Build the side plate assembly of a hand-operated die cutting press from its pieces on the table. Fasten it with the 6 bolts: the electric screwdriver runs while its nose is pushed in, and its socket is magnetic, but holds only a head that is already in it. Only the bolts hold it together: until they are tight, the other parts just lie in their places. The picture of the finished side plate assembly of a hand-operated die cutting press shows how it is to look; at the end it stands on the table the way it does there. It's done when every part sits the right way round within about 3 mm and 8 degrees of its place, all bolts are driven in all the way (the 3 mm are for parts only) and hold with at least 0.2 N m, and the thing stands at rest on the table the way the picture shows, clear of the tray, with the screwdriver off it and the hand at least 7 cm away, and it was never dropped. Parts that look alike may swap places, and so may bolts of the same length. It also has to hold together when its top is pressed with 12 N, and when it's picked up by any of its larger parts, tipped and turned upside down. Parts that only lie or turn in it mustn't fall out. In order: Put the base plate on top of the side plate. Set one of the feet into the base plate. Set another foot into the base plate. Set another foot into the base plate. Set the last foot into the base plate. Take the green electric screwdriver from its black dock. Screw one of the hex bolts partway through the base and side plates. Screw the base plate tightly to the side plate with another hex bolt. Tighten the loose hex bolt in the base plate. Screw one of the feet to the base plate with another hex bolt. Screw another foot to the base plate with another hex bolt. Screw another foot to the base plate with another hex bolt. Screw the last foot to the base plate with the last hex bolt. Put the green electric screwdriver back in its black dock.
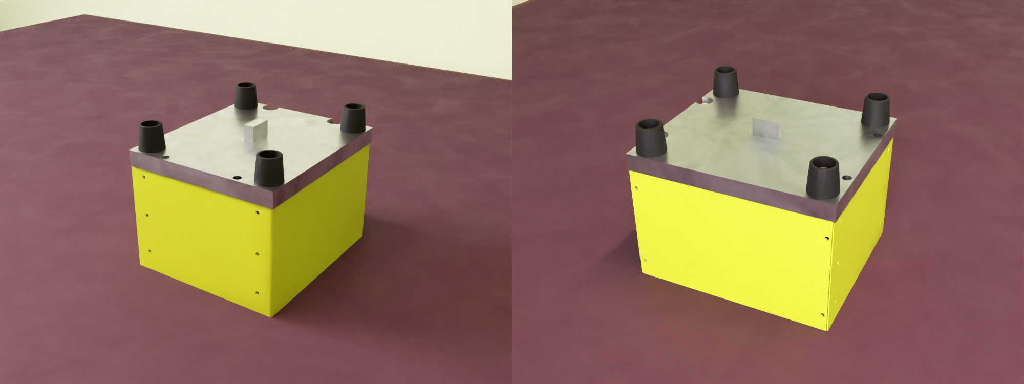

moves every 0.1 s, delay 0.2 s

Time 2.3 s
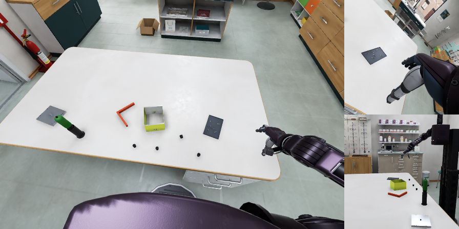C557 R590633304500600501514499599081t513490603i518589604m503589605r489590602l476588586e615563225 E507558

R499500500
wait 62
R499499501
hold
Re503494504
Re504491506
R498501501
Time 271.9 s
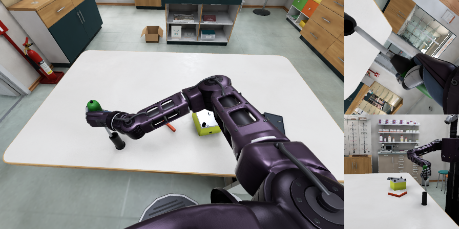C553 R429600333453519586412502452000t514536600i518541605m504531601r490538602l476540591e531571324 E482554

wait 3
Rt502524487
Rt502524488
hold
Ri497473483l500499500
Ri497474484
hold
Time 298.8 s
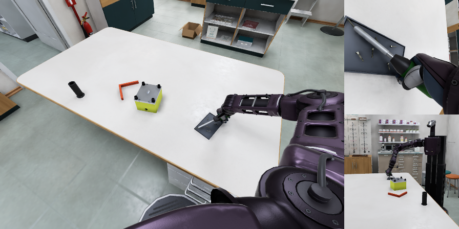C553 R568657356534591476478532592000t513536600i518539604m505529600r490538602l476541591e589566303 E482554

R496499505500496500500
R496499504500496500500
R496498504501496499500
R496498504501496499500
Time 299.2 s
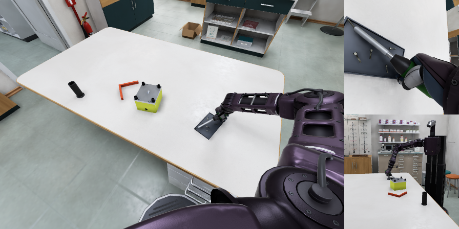C553 R567657358535591478473533590000t513536600i518539604m505529600r490538602l476540591e588567304 E482554

R496498504501496500500
R496499504500496500500
R496499504500497500500
R496498504500497499500
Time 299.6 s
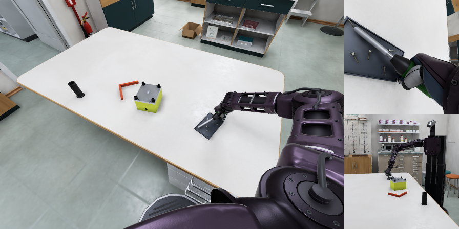C553 R567657360537591480467533589000t513536600i518539604m505529600r490538602l476540591e587567305 E482554

R496498504501496499500
R496498504501496500500
R496499504501497500500
R496499504500497500500
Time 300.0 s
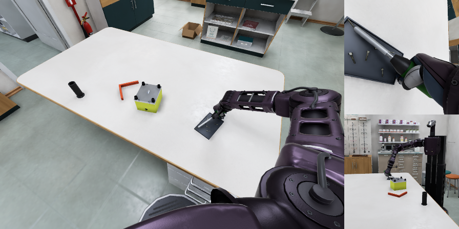C553 R566657362538591482463533587000t513536600i518539604m505529600r490538602l476540591e586567306 E482554

R496499503500497500500
R497499503500497500500
R497499502501497499500
R496498502501497499500
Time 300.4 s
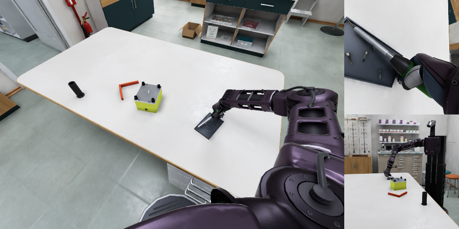C553 R565657364538591484459533585000t513536600i518539604m505529600r490538602l476540591e585567306 E482554

R496498502
R496499502500498500500
R496499502500497500500
R496499503500497500500
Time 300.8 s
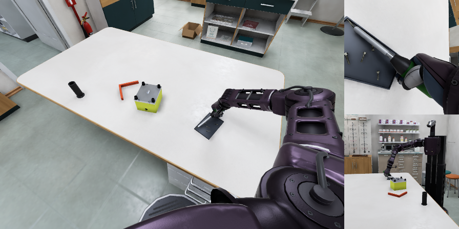C553 R565657365539591485456533584000t513536600i518539604m505529600r490538602l476540591e584568307 E482554

R496498502501497500500
R496498502501497500500
R496498502
R497499501500498499500
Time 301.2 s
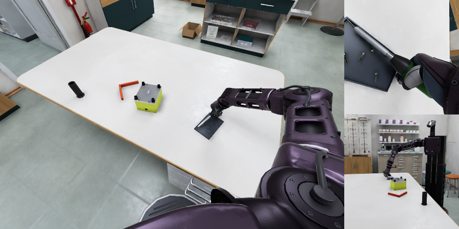C553 R564657366540591487452532582000t513536600i518539604m505529600r490538602l476540591e584568308 E482554

R497499501l500497499
R498499500500499500500
hold
R498498499
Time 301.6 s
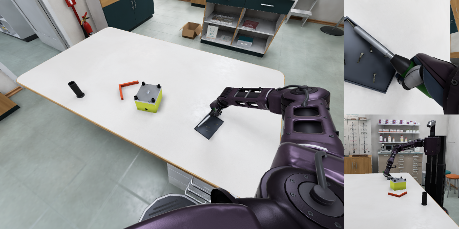C553 R563657367540591488450533580000t513536600i518539604m505529600r490538602l476540591e583568308 E482554

hold
hold
hold
hold
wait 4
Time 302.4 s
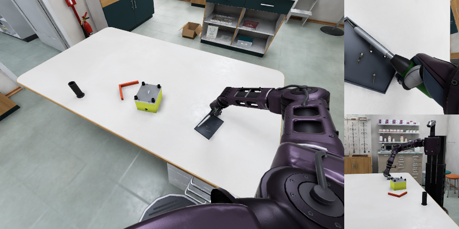C553 R563657367540591488450533580000t513536600i518539604m505529600r490538602l476540591e583568308 E482554

hold
hold
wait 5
Ri496470478
hold
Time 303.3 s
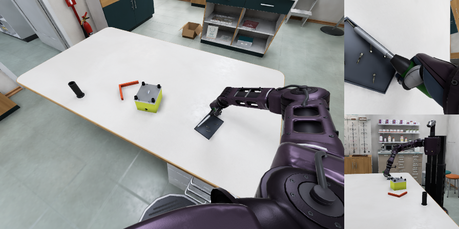C553 R563657367540591488450533580000t513536600i518539604m505529600r490538602l476540591e583568308 E482554

hold
hold
hold
hold
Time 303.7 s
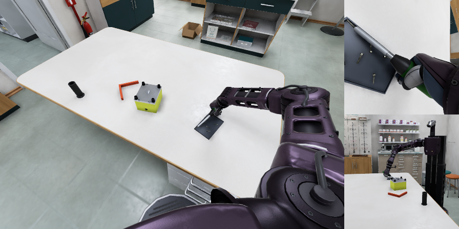C553 R563657367540591488450533580000t513536600i518539604m505529600r490538602l476540591e583568308 E482554

hold
hold
hold
hold
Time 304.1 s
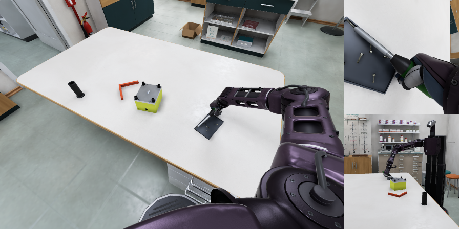C553 R563657367540591488450533580000t513536600i518539604m505529600r490538602l476540591e583568308 E482554

hold
hold
R498498499
hold
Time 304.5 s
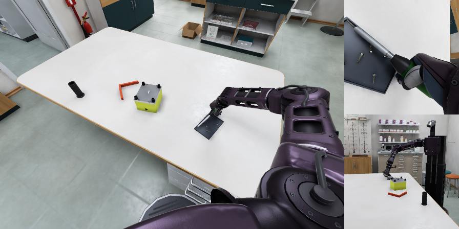C553 R563657367540591488450533580000t513536600i518539604m505529600r490538602l476540591e583568308 E482554

hold
R497498499
R497499498
R497499498
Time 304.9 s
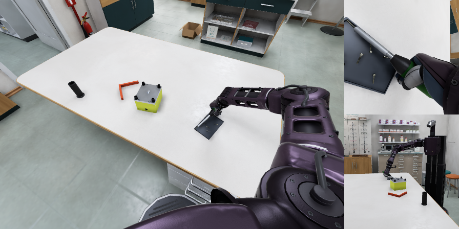C553 R563657367540591488450533580000t513536600i518539604m505529600r490538602l476540591e583568308 E482554

R499498499
hold
hold
hold
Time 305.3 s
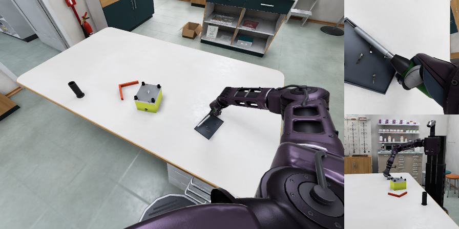C553 R563657367540591488450533580000t513536600i518540604m505529600r490538602l476540590e583568308 E482554

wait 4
R498499499
hold
R498499499501499500500
R497499499503499501500
R497499499506498503500
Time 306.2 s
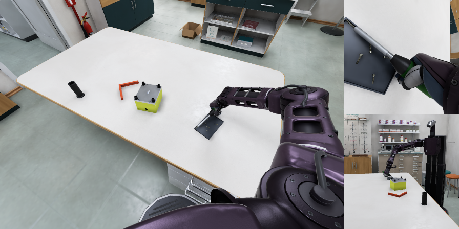C553 R563657368540591488450533580000t513536600i518539604m505529600r490538602l476540590e583568308 E482554

R496499500508496506500
R496499501510494507500
R496500502512493508500
R496500502513493509500
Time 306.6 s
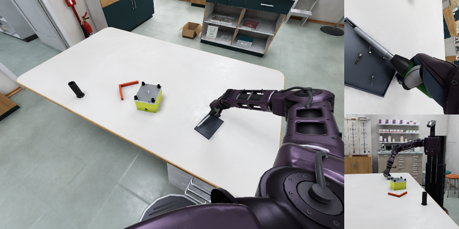C553 R562657369534594499444521580000t513536600i518539604m505529600r490538602l476540590e585568306 E482554

R496499502513494509500
R496499502513494509500
R495498502513493509500
R494498502514493509500
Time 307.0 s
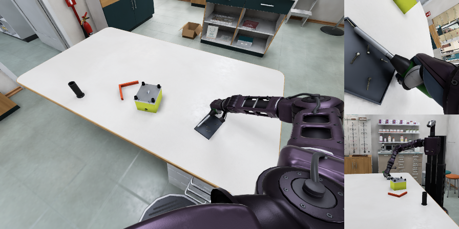C553 R561657371521596518435500576000t513536600i518539604m505529600r490538602l476540591e589571301 E482554

R494497502514493509500
R495497502513494509500
R496497502513494509500
R496498502513494509500
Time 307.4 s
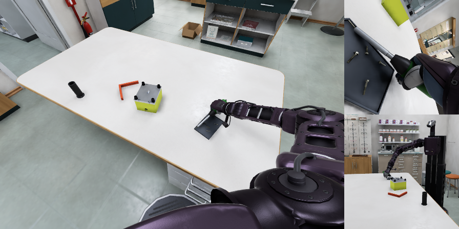C553 R558656373506593536429479567000t513536600i518539604m505529600r490538602l476540591e592577295 E482554

R496498502513493509500
R496498501512494508500
R497498501510496506500
R498499500506498503500
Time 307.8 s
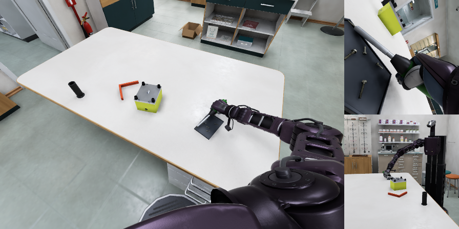C553 R557656374491586550427460555000t513536600i518539604m505529600r490538602l476540591e591585290 E482554

R499500499500501499500
R500500498495504495500
R501501497491506492500
R501501496489506491500
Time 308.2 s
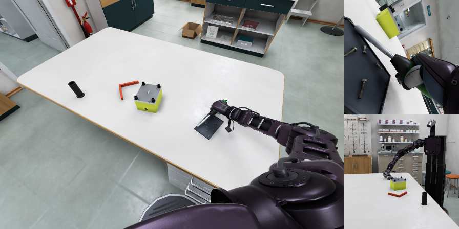C553 R557656374490585551428458555000t513536600i518539604m505529600r490538602l476540591e591586290 E482554

R501501496488507490500
R501501496488507490500
R501500496488508490500l499498499
R501500495488508489500
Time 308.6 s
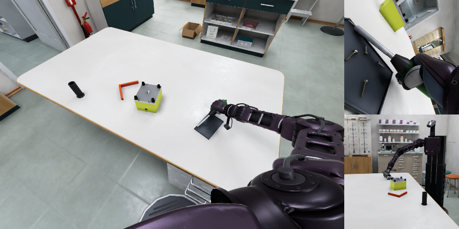C553 R558657373504593537429477566000t513536600i518539604m505529600r490538602l476540591e592579294 E482554

R501500495487507489500t504525487
R501499495487507490500
R502498496488508490500l499498500
R502498495488508489500
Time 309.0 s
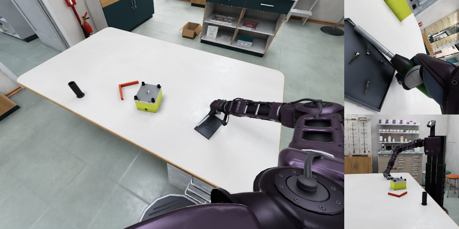C553 R560657371519596520434498575000t513536600i518539604m505529600r490538602l476540590e589570302 E482554

R501498495488507489500
R501498495488507490500l500497499
R501498495488507490500e485493514
R501498496490506492500
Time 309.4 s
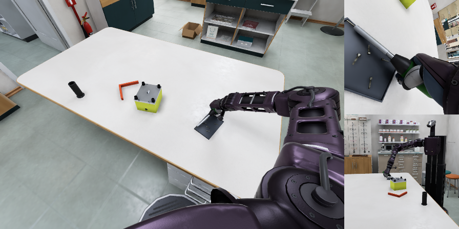C553 R562657369532595501443518580000t513536600i518539604m505529600r490538602l476541591e585566307 E482554

R499498497493504494500
R499498497496503496500
hold
hold
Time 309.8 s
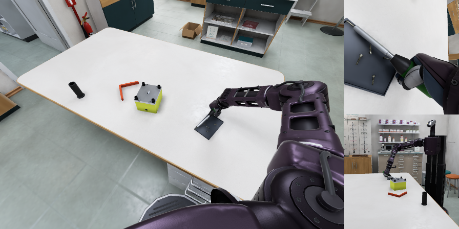C553 R563658368539591489449532580000t513536600i518539604m505529600r490538602l476540591e581565310 E482554

R499499498500500499500
hold
hold
hold
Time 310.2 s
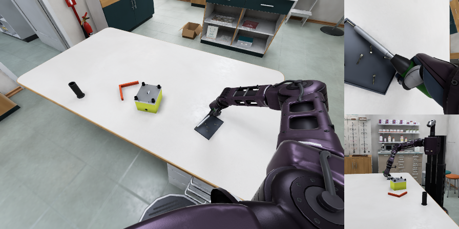C553 R563657367540591488450532580000t513536600i518539604m505529600r490538602l476540591e581565311 E482554

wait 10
Rl500497499
hold
hold
hold
hold
hold
hold
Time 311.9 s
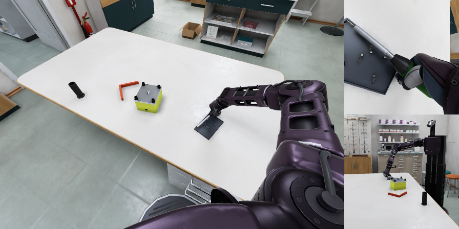C553 R563657367540591488450533580000t513536600i518539604m505529600r490538602l476540590e581565311 E482554

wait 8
R499498499
hold
R499497498
R499496498
R499495498
R500495498
R501495499
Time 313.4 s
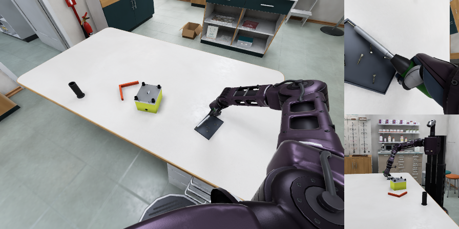C553 R563657367540591488450533580000t513536600i518539604m505529600r490538602l476540590e581565310 E482554

R503495500
R505496501
R508495500
R511494500l499498500
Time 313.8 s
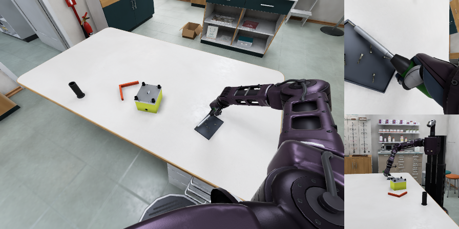C553 R564656367540591488450533580000t513536600i518539604m505529600r490538602l477540590e582564310 E482554

R513492499
R512493499
R507495499
R502497500
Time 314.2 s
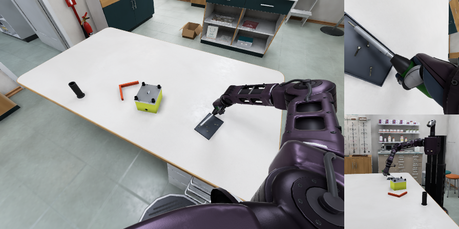C553 R569654368540591488450533580000t513536600i518539604m505529600r490538602l476540591e585563308 E482554

R500497500l500497499
hold
hold
hold
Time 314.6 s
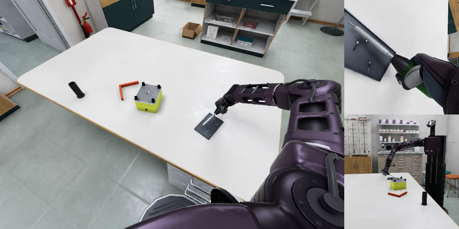C553 R570653368540591488450533580000t513536600i518539604m505529600r490538602l476540591e585563308 E482554

hold
hold
hold
hold
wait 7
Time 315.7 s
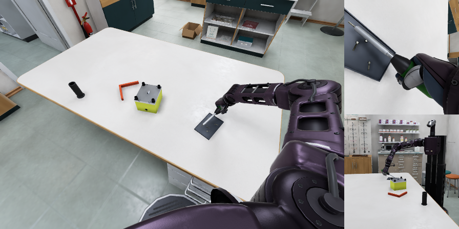C553 R570653368540591488450533580000t513536600i518539604m505529600r490538602l476540591e585563308 E482554

hold
hold
hold
hold
hold
hold
hold
Rl500497499
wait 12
R498494499
R496489499501499500500
R494483500501497499500
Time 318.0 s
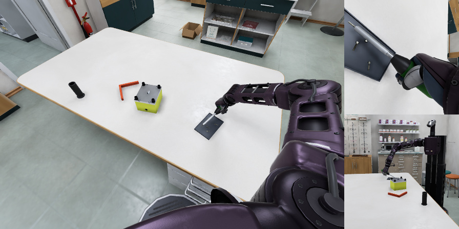C553 R570653368540591488450533580000t513536600i518539604m505529600r490538602l476540591e585562308 E482554

R493478501501496499500
R490472503501496498500
R488467503502495498500
R486460503502494498500e506482498
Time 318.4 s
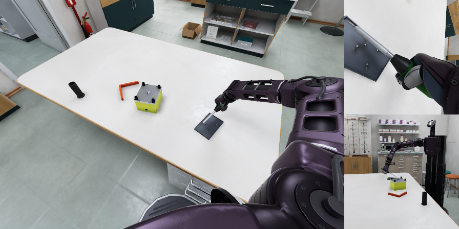C553 R567645369542590491447532578000t513536600i518539604m505529600r490538602l476540591e587559307 E482554

R485456504502493497500
R484454506502492497500
R482455507503492497500
R479456507503491497500
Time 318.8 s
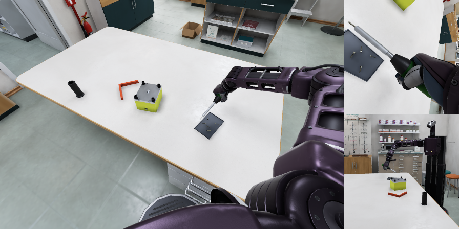C553 R562627372546589499441532574000t513536600i518539604m505529600r490538602l476540591e589550306 E482554

R477457506504491496500
R475459505504490496500
R474461505505490496500e493485506
R471464506506489495500
